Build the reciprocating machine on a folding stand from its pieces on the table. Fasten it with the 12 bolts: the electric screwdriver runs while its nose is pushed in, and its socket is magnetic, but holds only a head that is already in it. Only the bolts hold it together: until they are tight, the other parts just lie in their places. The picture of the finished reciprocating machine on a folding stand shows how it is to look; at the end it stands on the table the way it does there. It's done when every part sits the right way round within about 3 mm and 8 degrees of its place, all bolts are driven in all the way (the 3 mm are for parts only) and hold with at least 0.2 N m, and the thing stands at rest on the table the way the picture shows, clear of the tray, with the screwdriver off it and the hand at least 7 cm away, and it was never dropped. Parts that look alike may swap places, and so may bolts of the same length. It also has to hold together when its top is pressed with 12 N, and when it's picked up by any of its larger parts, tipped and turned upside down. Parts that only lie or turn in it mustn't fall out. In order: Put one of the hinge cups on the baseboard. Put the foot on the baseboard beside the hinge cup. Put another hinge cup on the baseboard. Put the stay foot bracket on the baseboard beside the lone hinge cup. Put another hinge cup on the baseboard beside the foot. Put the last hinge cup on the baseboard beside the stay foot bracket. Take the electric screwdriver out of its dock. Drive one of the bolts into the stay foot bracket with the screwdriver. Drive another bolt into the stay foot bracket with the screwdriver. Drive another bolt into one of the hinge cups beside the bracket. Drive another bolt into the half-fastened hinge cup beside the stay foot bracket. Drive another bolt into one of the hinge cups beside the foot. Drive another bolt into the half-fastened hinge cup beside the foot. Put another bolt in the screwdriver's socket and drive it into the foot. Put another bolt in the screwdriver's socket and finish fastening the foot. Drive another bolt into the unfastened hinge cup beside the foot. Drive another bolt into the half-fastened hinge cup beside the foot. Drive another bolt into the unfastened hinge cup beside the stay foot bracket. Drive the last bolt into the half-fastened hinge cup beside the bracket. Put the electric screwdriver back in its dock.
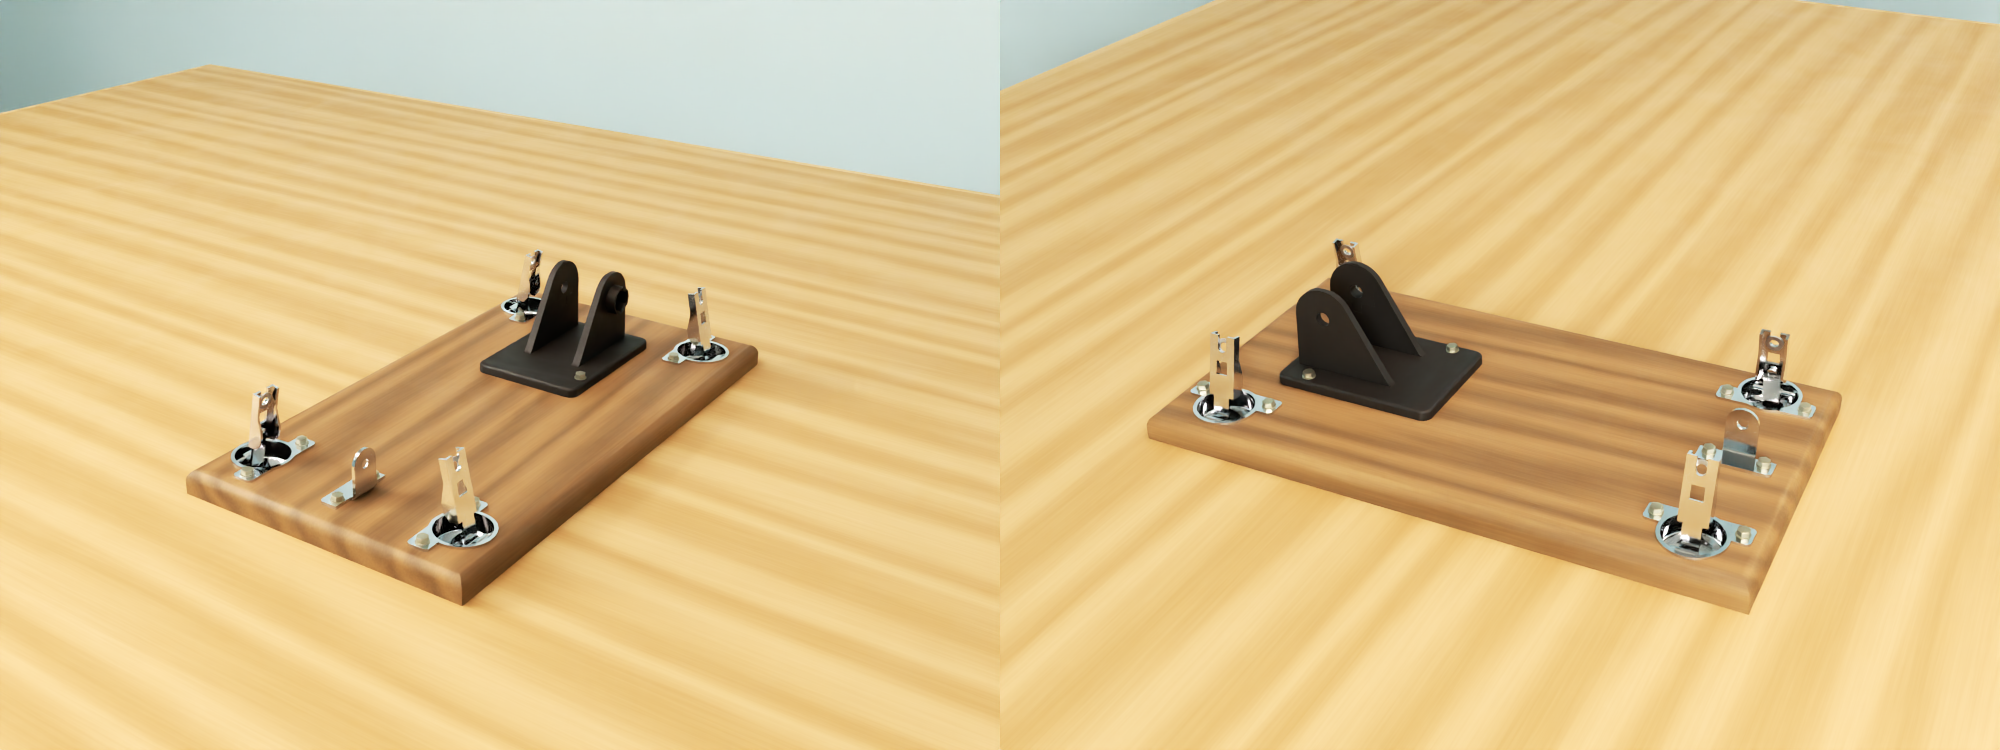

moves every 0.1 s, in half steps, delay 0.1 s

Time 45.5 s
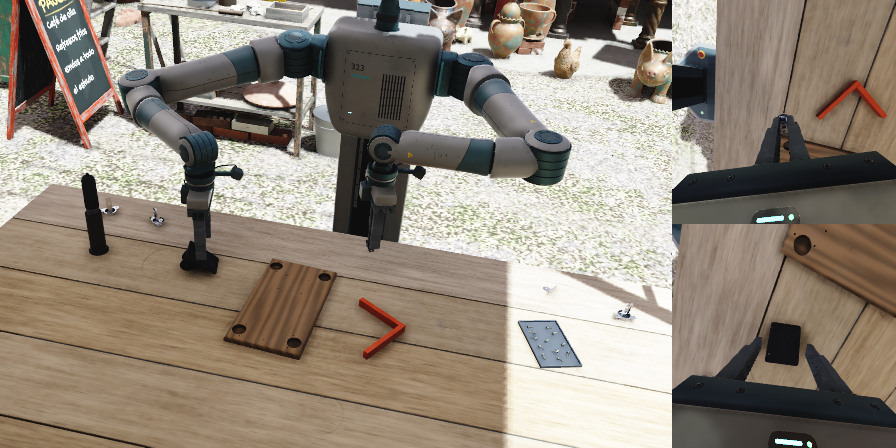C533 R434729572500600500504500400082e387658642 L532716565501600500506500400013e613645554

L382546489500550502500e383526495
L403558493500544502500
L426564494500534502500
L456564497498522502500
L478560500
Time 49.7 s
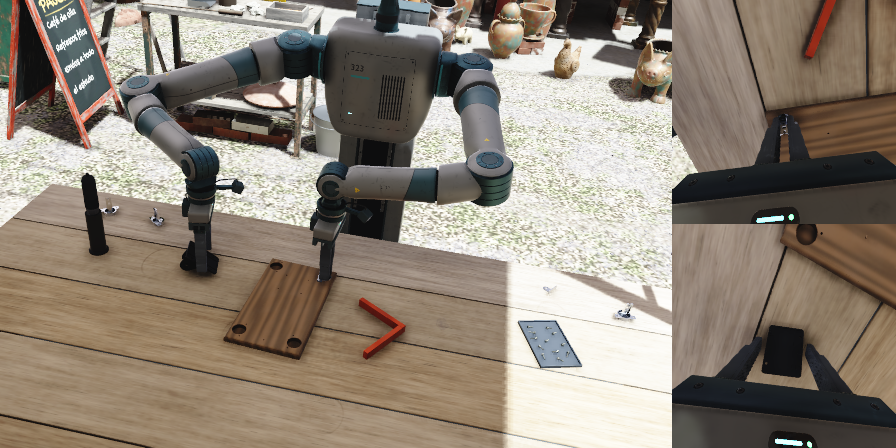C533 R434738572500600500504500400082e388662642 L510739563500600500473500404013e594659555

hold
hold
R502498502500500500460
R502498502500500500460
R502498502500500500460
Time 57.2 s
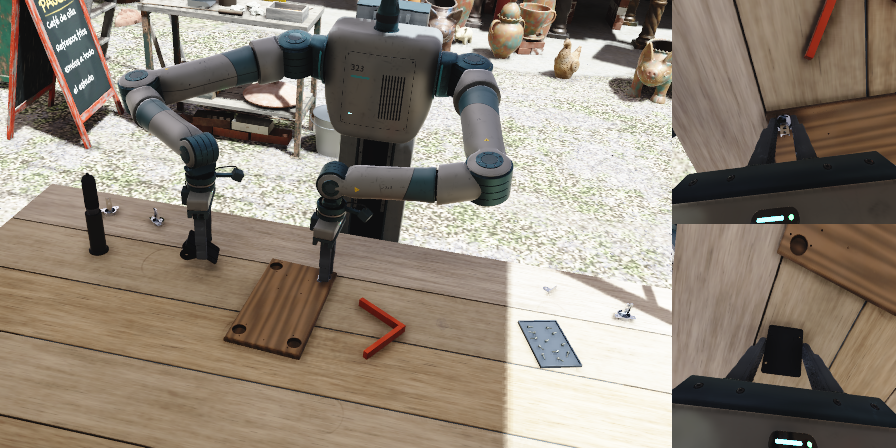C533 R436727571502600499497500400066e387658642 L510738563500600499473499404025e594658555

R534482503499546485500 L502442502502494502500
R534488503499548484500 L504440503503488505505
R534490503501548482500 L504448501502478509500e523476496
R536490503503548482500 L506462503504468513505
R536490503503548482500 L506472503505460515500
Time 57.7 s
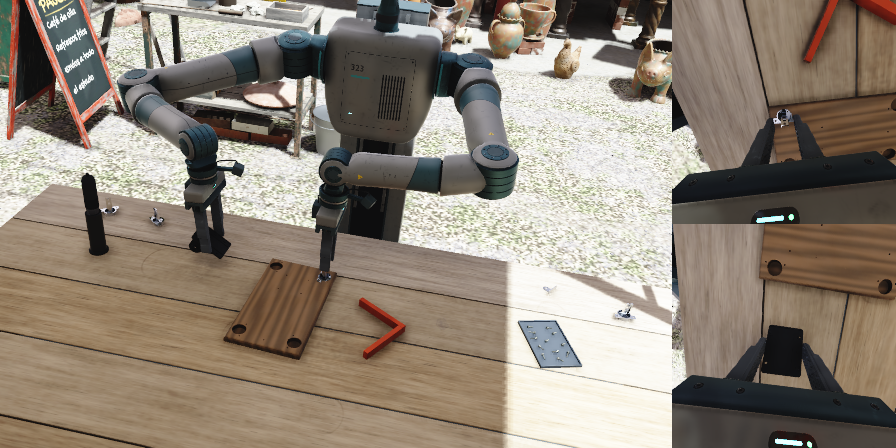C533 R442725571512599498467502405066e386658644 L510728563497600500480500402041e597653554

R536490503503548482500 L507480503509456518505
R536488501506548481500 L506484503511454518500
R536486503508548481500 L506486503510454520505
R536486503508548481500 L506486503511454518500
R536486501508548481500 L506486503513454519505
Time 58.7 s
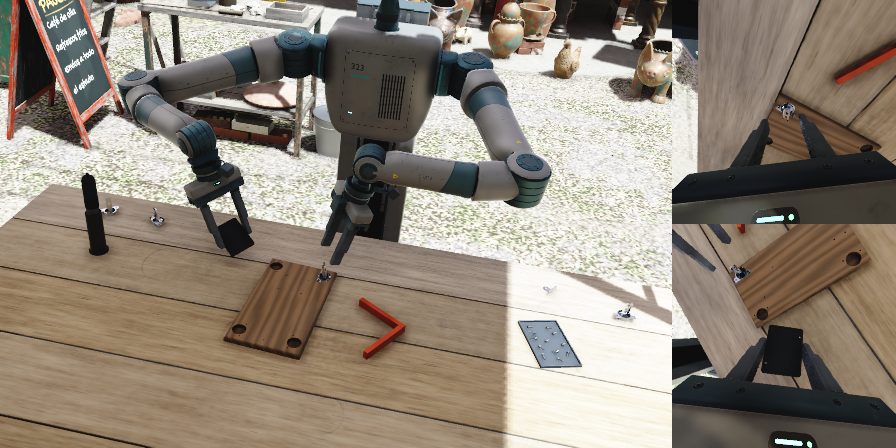C533 R455721572533594494420525446066e386661647 L512722564471596506539517409056e617660557

R537492499516546481500 L507484505521456518500
R537492499516546481500 L509486506521456516500
R537492499516544481500 L511488504523456517500
R537492499518544479500 L511490504523458517500
R536492501518544479500 L511490504526458515500
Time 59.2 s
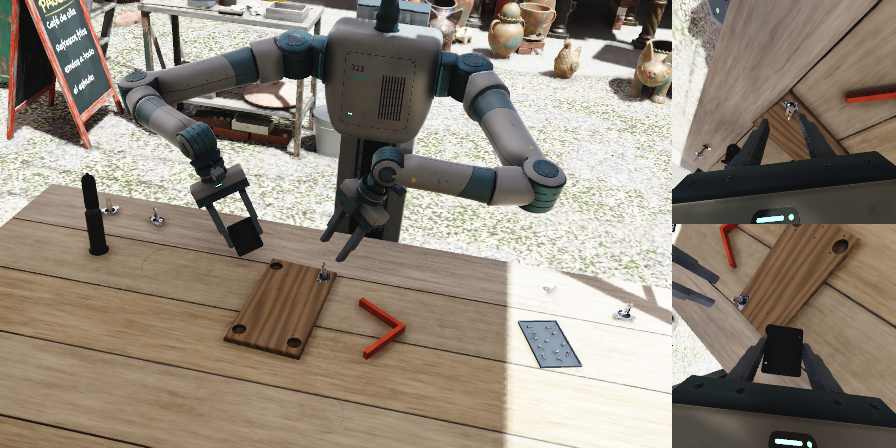C533 R462720571543590491412540476066e385662648 L513720564458591508561534429056e627665559

R536494501520544480500 L511490504526458515500
R538494501520542480500 L511490504528458516500
R536492501523542478500 L513492505529460516500
R536490501523542478500 L513492505529460516500
R536492501525542478500 L513492505530462514500
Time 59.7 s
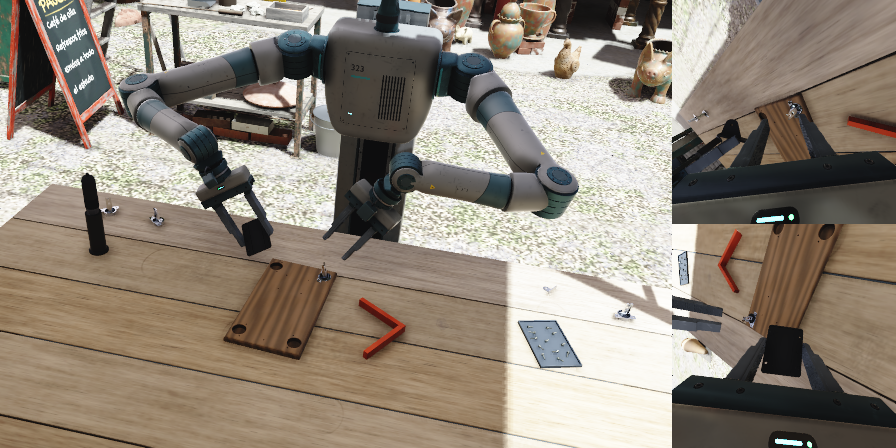C533 R469719571553584489416554508066e385664649 L515718565447584511573552456056e636671564

R536492501525540478500 L511492504532462514500
R536492501525540478500 L511492504532462514500
R536492501527538477500 L511492504534464515500e543522529
R538492501527538477500 L511490504536464515500
R536490503527538477500 L511490504536464515500
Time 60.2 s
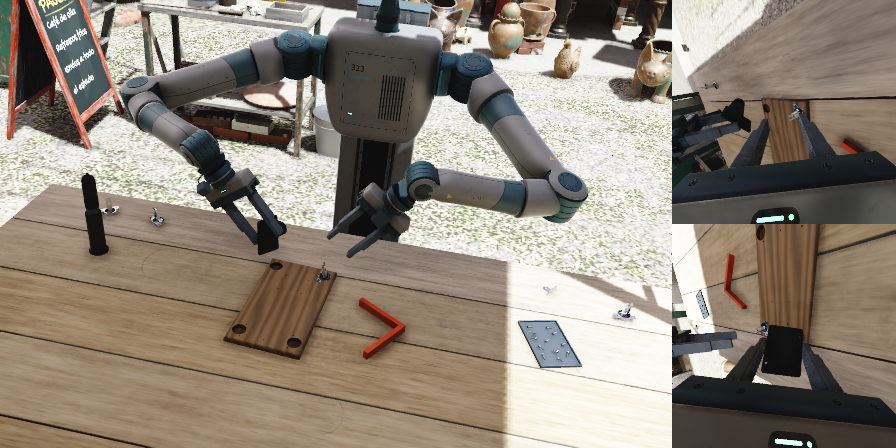C533 R476718571562577488432561540066e386666649 L517717566436576513575565488056e645675569

R536490501529536477500 L511490504536466513500
R535490501529536477500 L511488504538466514500
R535492501531534478500 L512488502538468514500
R535492501531534478500 L512486502540468514500
R535492501531534478500 L511486504540470514500
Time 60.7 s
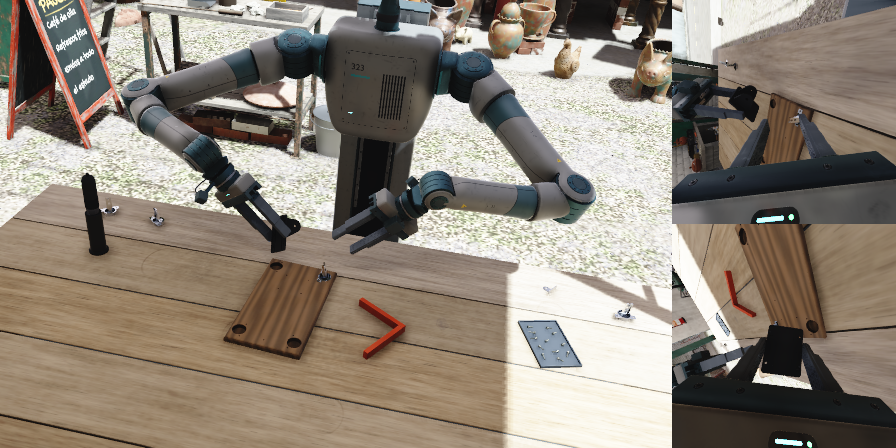C533 R482717571570570486454559566066e386668650 L519715566426566515567570523056e652680575

R536492503533534476500 L511484504540472512500
R534492503533532476500 L511484504540472512500
R534492503533530476500 L512484502542474512500
R535492501535530476500 L510486502544474513500
R535492501535530476500 L507486503544476513500
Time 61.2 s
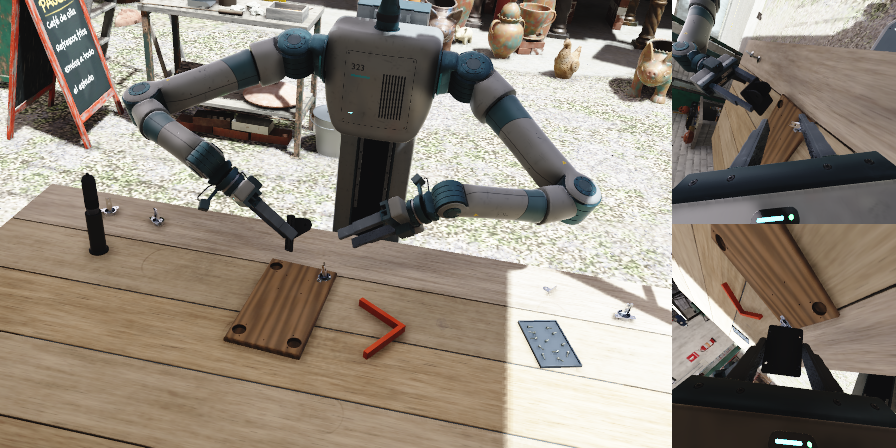C533 R489715571577561484480547586066e387671650 L521712566418555517554564554056e658683580

R534492503538528475500e503510494 L506488503544476513500
R534492503538528475500 L499488504544476513500e513520519
R534492503538526475500 L493492507544478513500
R534492503538526475500 L487492506547480511500
R534492505537524477500 L485496505547482511500
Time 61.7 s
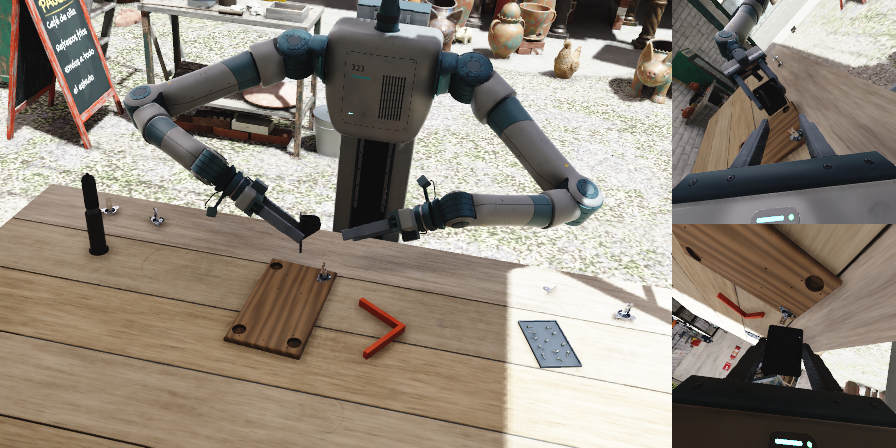C533 R496714571584552483504525597066e388673650 L521711567411542518539548579056e661687584

R532492504535522476500 L485494505547482511500
R526492503530518481500 L485496505549484512500
R520494502523514486500 L485494505549484512500
R512496500514508491500 L484496507547486511500
L485496505545488511500
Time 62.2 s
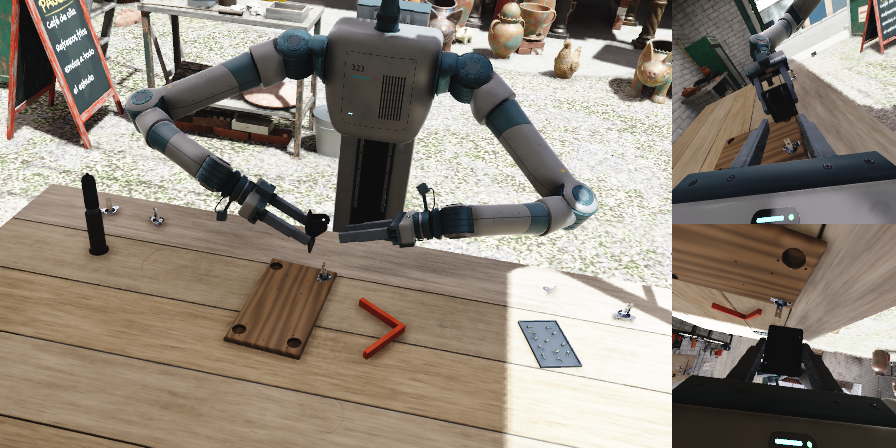C533 R501713571588544482519503598066e388675649 L518710568407530520527521594056e659693587

L487496504537490509500
L491496502529492508500
L495496503519496506500
L497498504510498502500
hold
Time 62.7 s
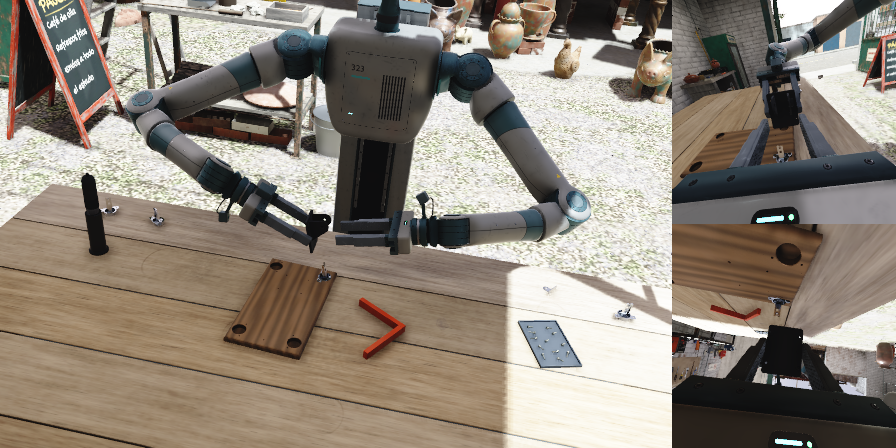C533 R501713571588543482520501598066e389675649 L516710568404520520521501598056e658697590

hold
hold
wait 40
L495498503
L485500505
L470502508500498502500
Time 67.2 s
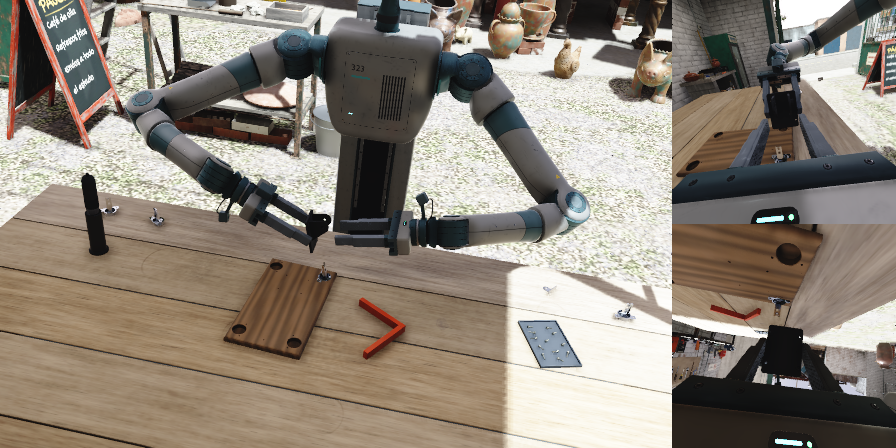C533 R501713571588543482520501598066e389675649 L515710568404520520520501598056e658697589

L455506510
L449508512
L447508512
L455508512
L464506509
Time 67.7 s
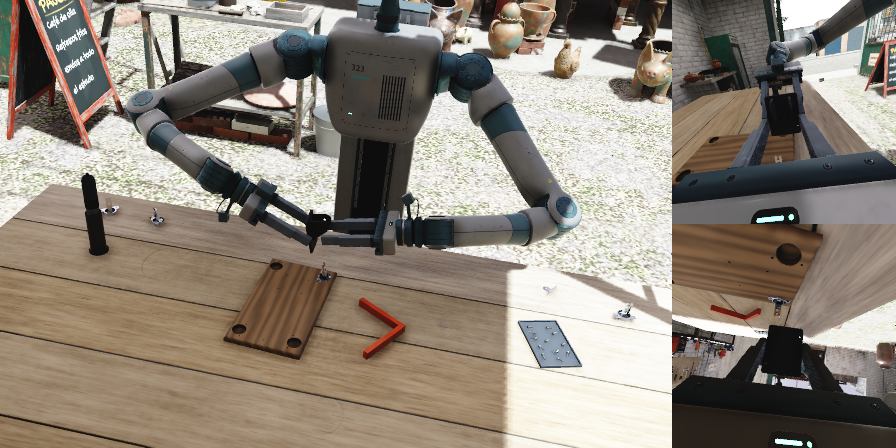C533 R501713571588543482520501598066e389675649 L506712570404520519520501598056e651700586

L476504506
hold
hold
L500500502498500500460
L502500502498500500460
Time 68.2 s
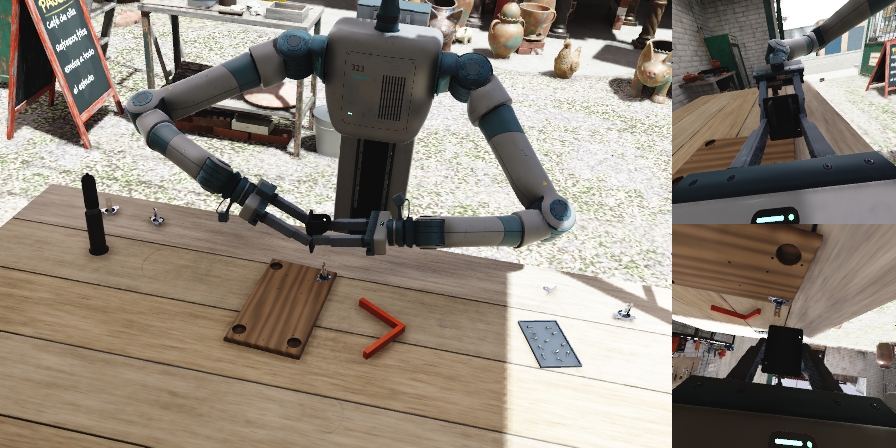C533 R501713571588543482520501598066e389675649 L503712571404520519520501598037e648700585

L502498502500500500463
R504496503502502500500
hold
hold
R502498502500500500500
L500500502
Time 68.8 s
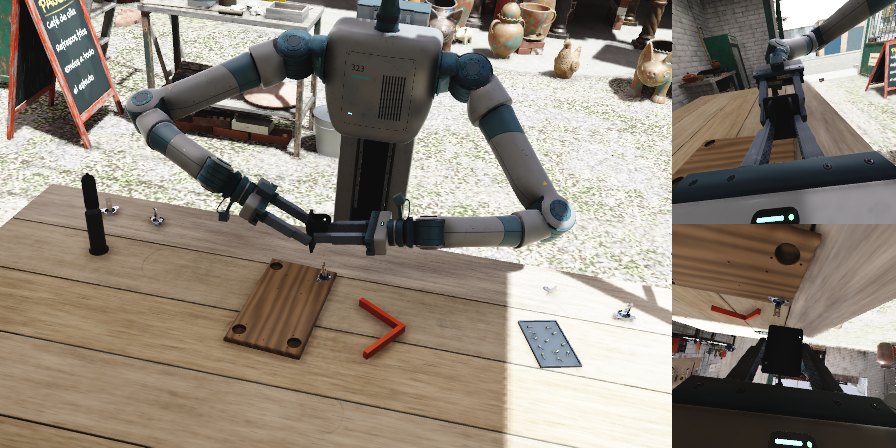C533 R501713571588543482520500598066e389675649 L503712571404519519520501598037e648701585

hold
hold
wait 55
R502498500500500500516
hold
hold
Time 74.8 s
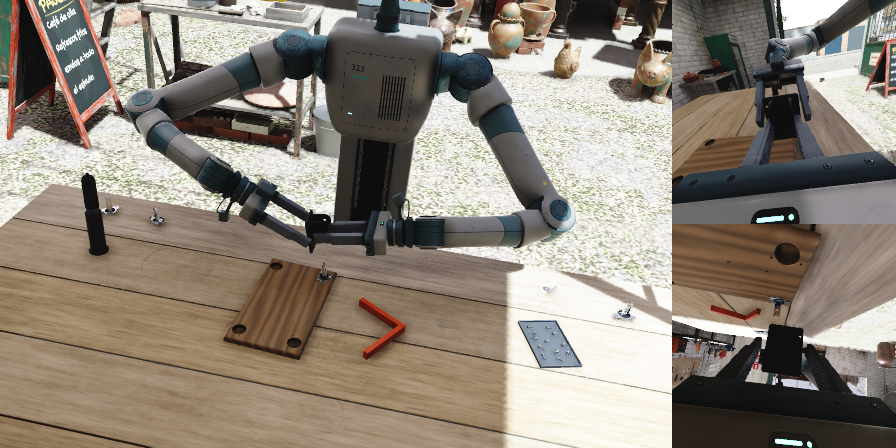C533 R501713571588543482520500598082e389675649 L503713571404520519520501598036e648700585

R502498502
R502498502
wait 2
R496498501
R489494504
R474486507 L504498501
R459478512500500502494 L506496499498500500500
R442472517497500504500 L513494496496500497500e509484494
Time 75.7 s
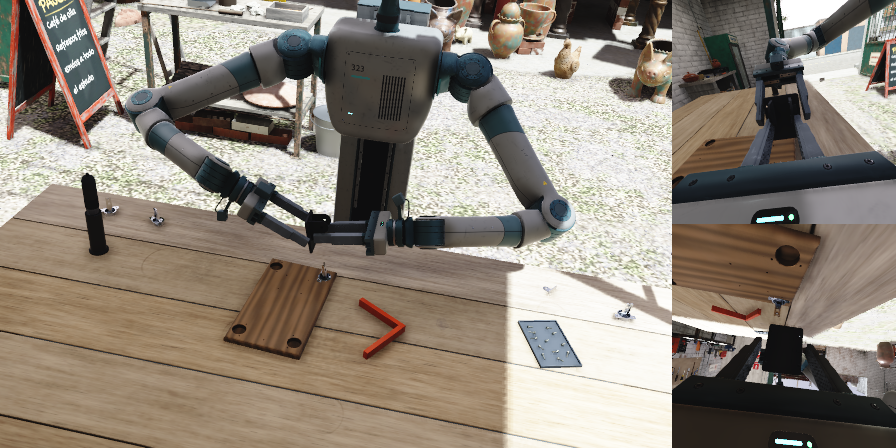C533 R499712571588543482520500598081e387674651 L503712571404520519520501598036e648700585

R427474520497498507491 L515492495491502494500
R415484528493494515500 L514492492482504490500
R406496535489490524491 L506494491472506484500
R400508544486486532500 L498496489465510479500
R395514549484484540491 L490498488460512476500
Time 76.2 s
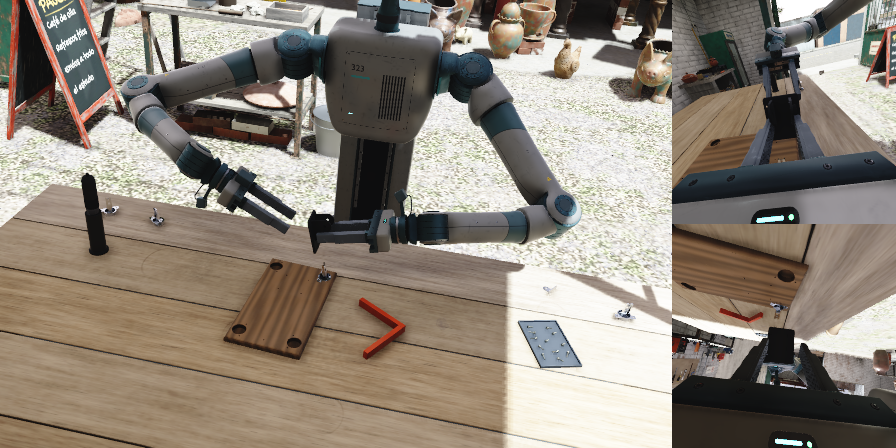C533 R483709576585550482517506598058e382666662 L505712569406527519522510597036e649693580

R392516554484482542500 L486498487458514475500
R389516556483480544491 L486498487456516473500
R389518558485478544500 L486500487456518473500
R389518558485476544491 L488500488458520474500
R387518557487476544500 L487500485460520474500
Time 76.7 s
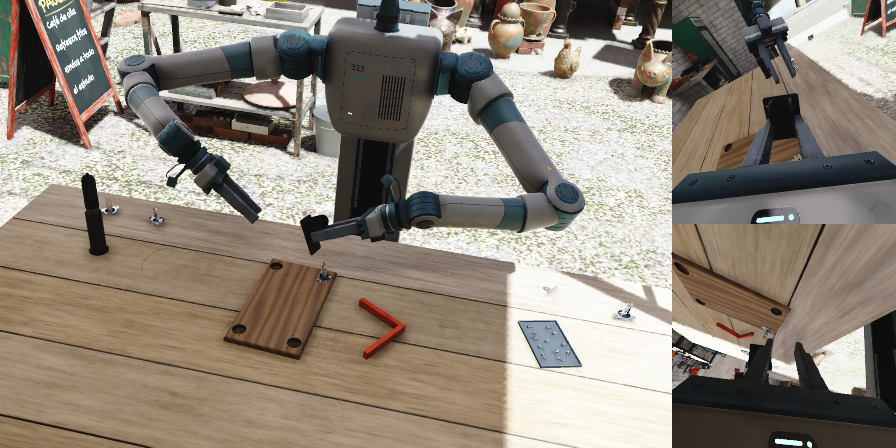C533 R462713587570570485501520598031e378656674 L502712566414548517535532588036e643680570

R387516557489474545494 L487500485460522474500
R385516557492474543500 L487502485461524472500
R383514557492472543500 L487502485463526472500
R383514555494472544500 L489502486463526472500e434436461
R385512555494470544500 L489504486465528473500
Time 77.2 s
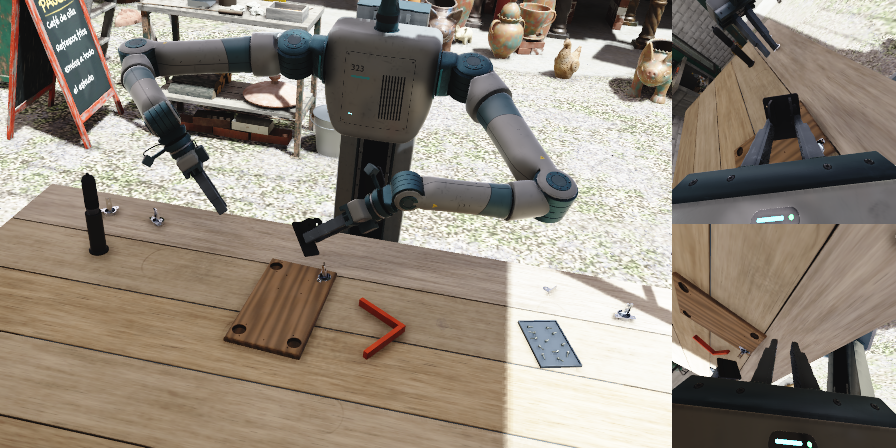C533 R439716597549587490477524594025e377649685 L499713563427566515555545571036e631669562

R386512553496470542500 L489502486467530473500
R385514555498468542500 L487504485467530471500
R385518555500470543500 L487502485469532472500
R387522555500468541500 L489504486471532470500
R389524556502468541500 L491506486473534470500
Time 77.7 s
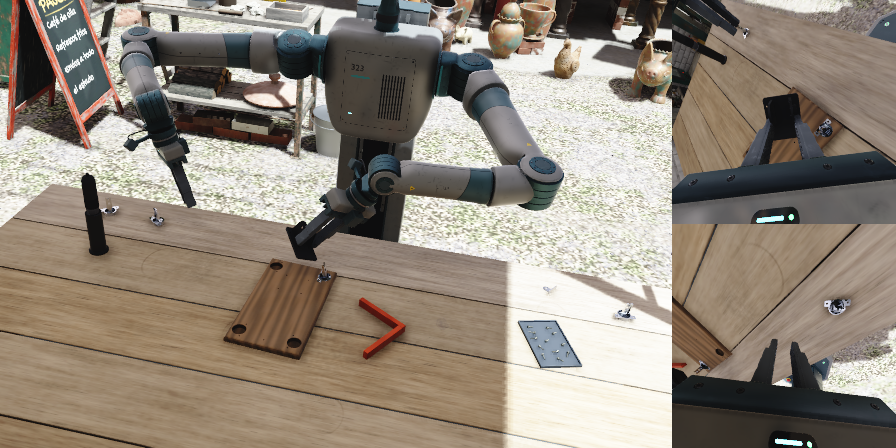C533 R416720608525597495452516586025e377645694 L496714560443582512576546547036e617658556

R396528551503470537500 L490508488473536470500
R410536544504474533500 L490510488475536471500
R430540535503480525500 L492514488475536471500
R455538524503488517500 L494516489477538471500
R477528514502494511500 L494516487479538469500
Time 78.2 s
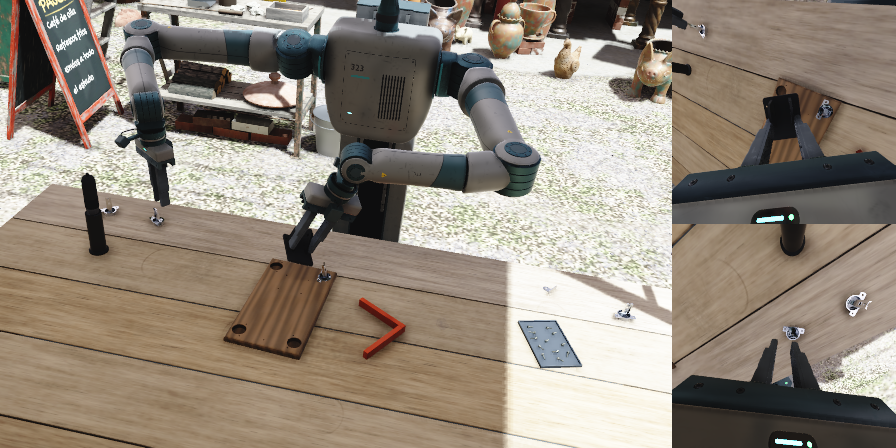C533 R398727617504600500436503576025e377642699 L493716558463593508592535519036e602650554

R493516507 L496516487481538470500
L496514487484538468500
L496514489486540469500e411468509
Re499502496 L494514489488540469500
L496518489489536471500
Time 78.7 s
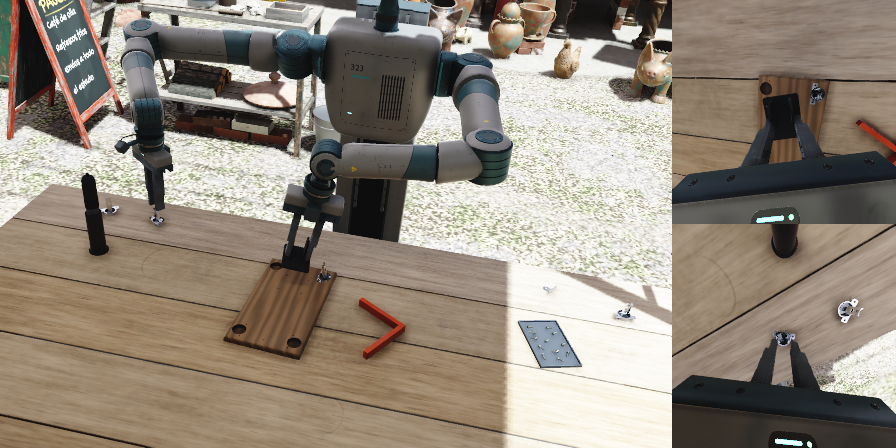C533 R396730618500600500434500575025e377642698 L492720555485599504598515491036e585644555

L498526491490530476500
L499536494493520482500
L499546496496514489500e462516509
Re500502498 L500556498
R502498500 L500556500
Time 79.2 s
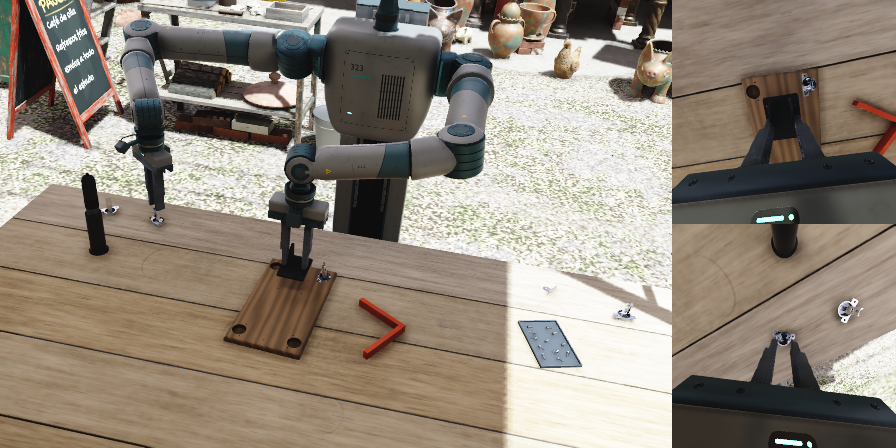C533 R396730618500600500434500575025e377644699 L491727553499600501596501473036e575646557

L502544502
L501534504
L502518500
L502508502
hold
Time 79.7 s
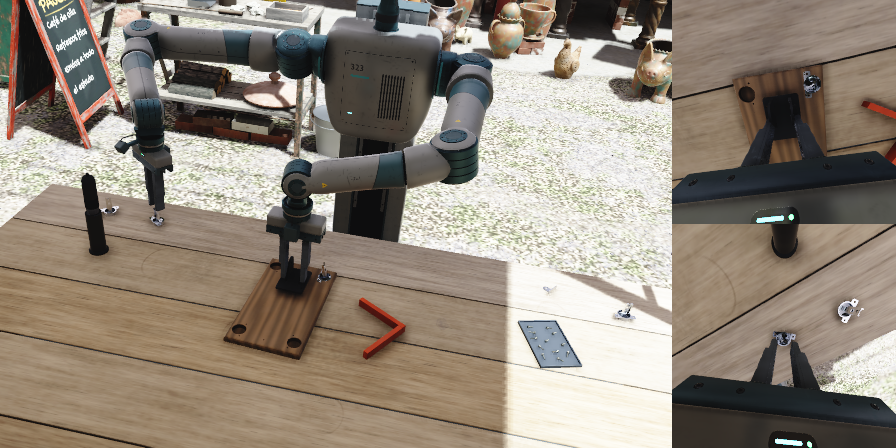C533 R396730618500600500434500575025e377643698 L491734553500600500596500472036e574648557

hold
hold
L502498500
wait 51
R502500502
R502508502 L502502500
R504518503 L502504500
R504530501 L502506500
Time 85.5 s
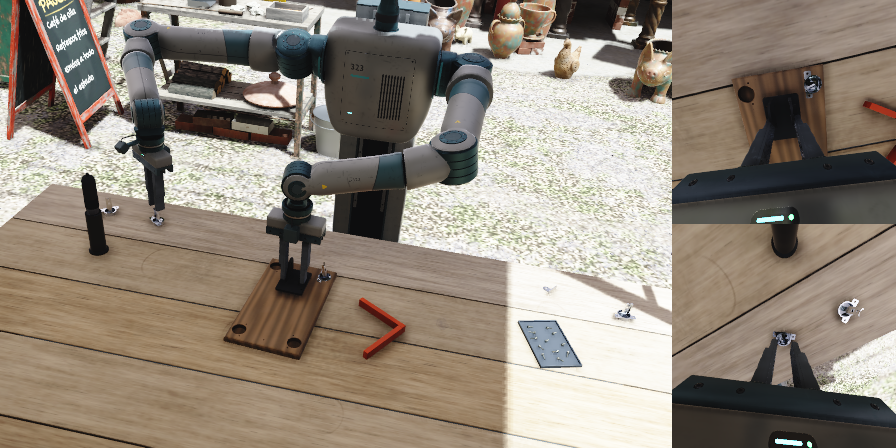C533 R396731618500600500434500575025e377643698 L491735553500600500596500473036e574649557

R504538501 L502506500
R504538501 L502504500500500502500
R504534501
R504526503 L504500501
R502518500
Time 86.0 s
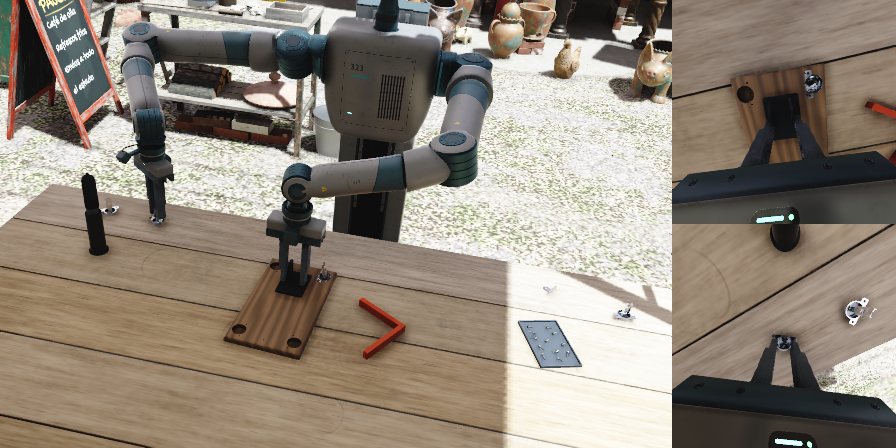C533 R396738618500600500434500575025e377645696 L491736553499600500596501473036e575650557

L504500503
L503500505
R502500500 L501498504
R502498502498502500475
L500496502
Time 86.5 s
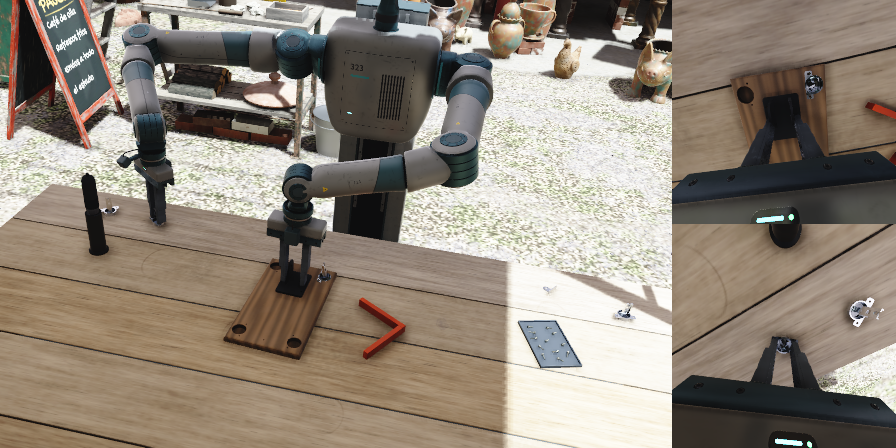C533 R396740617500600500434500575025e377646696 L491736553499600500596501473036e575650557

hold
R502498500500500500500 L502496500
L502498498
L504500499
L504502501500498500500
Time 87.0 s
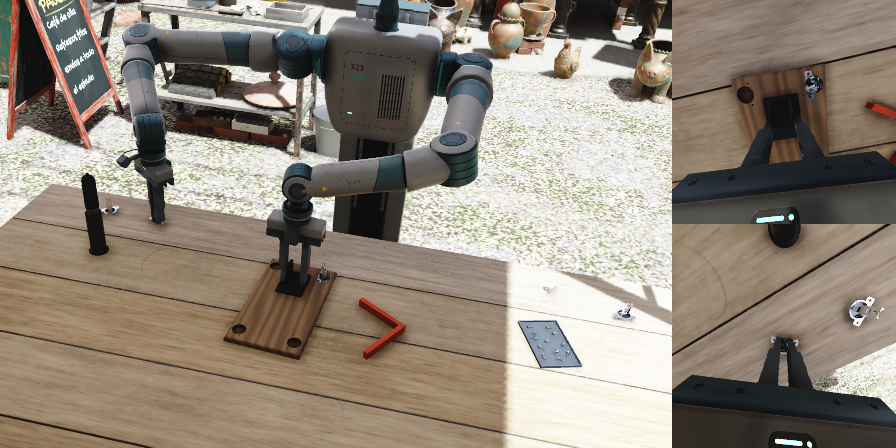C533 R396740618501600500435500576013e377645696 L491736553499600500596501473036e575650557

L504502503500496500500
hold
L504502501500496500500
hold
hold
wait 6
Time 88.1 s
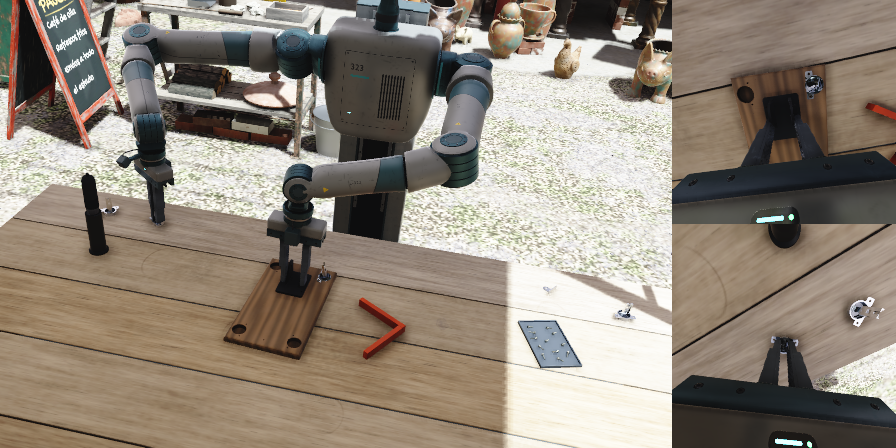C533 R396740617501600500435500576013e377645696 L491736553499600501597501474036e575650557

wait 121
L502502500498498500520
R504490503
R504478501 L502500502
R506460499
R507440497
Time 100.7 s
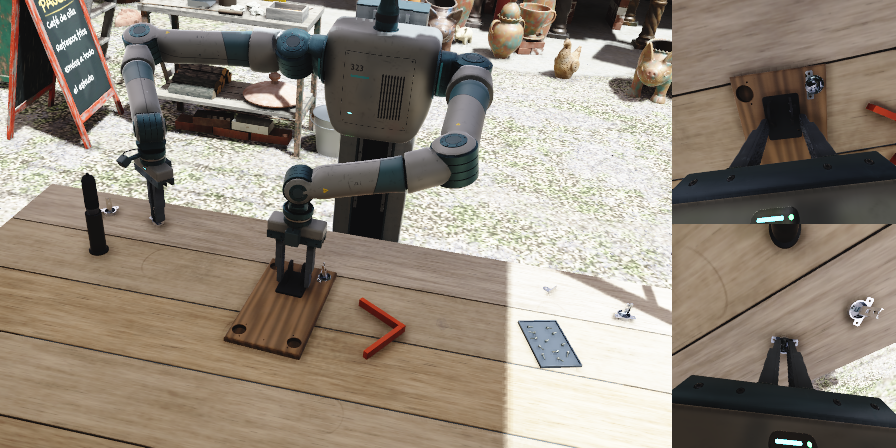C533 R396738617501600500435500576013e377645697 L491737553499600500597501475056e575650557

R517426485500504502500 L504492503
R528416471500510500500 L502486500
R548414452500516500500 L502472500
R563416437500520500500 L504456503500500500503
R577428421502522500500e500530396 L511440504500498500500
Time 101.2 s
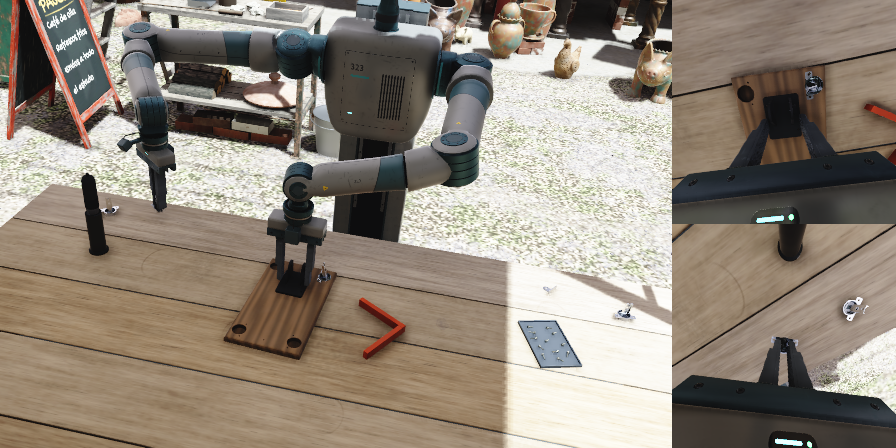C533 R401724612500600499439501579013e377646692 L491734553499600500597501475056e575648557

R583444410502524500500 L524430505500496500495
R589464401500526500500e511536361 L552434506500492500500
R592482396500526500500 L584446506502486500500
R594490394500526500500 L613462506502482498500
R596492392500526500500 L633472506502478498500
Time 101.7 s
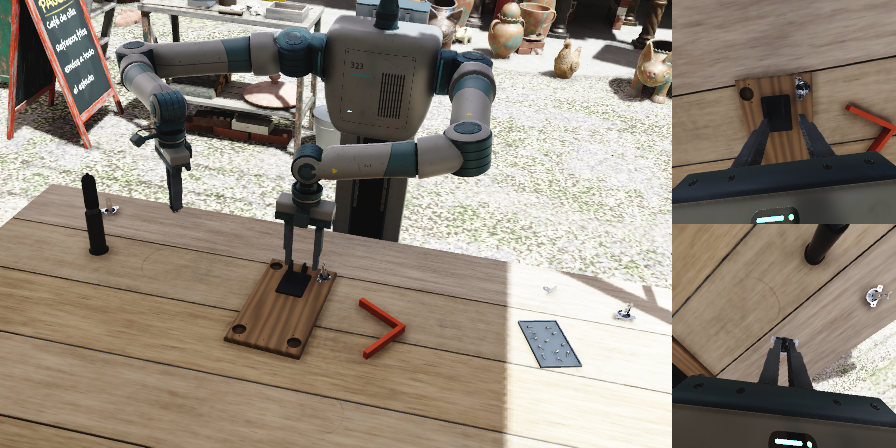C533 R417716594501600500453500588013e379653666 L499723554499600500598501480055e587642554

R596494394498526502500 L643482508500476498500e634484494
R596498396498526502500 L649490511500476500503
R594498394498526502500 L651496511500476500500
R594498394500526500500 L651498511502476498500e642492515
R595496390500526500500e572516369 L650498513502476498494
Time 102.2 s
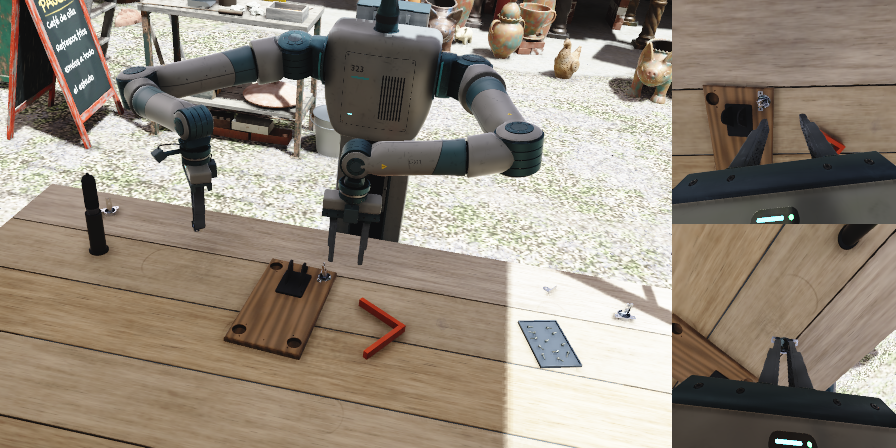C533 R435715573500600500469500595013e388659639 L527720555499600499600501495058e615639554

R597496391500526500500 L650498513502476498500
R599494391498526500500 L648496515500476498500
R598498395498526502500 L650498515500476498500
R596498396498526502500 L650498515500476498500
R592498396498526502500 L650498513500476498500
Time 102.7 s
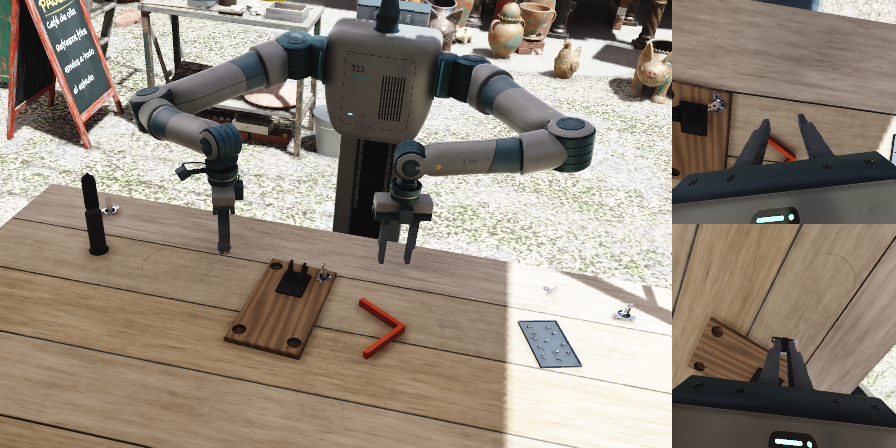C533 R454715551501600501487499599013e405661615 L556720557499600499599501511052e643637562

R592496394498524500500 L653500511502476498500
R594496394498524500500 L655502512502476498500
R596498394498526500500 L653502511502476500500
R596502392496526501500 L651500511500476500500e624502597
R594510392496526501500 L648500513500476498500
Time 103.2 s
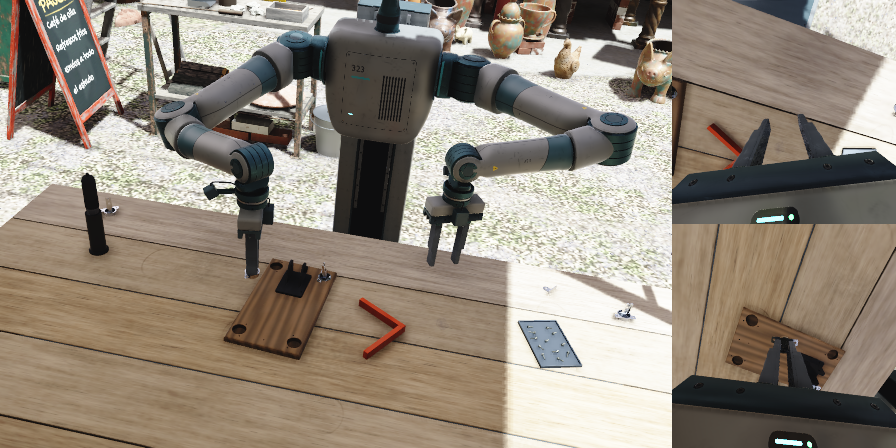C533 R472715530501600501504499600013e426660597 L585720558499600500596501528052e670639579

R592520394496526501500 L646500514500476498500
R584536402498526500500 L648502517500474498500
R578548411498524500500 L648500515500474498500
R563558429498520500500 L646498514498476498500
R547564448496514501500 L644498516498476498500
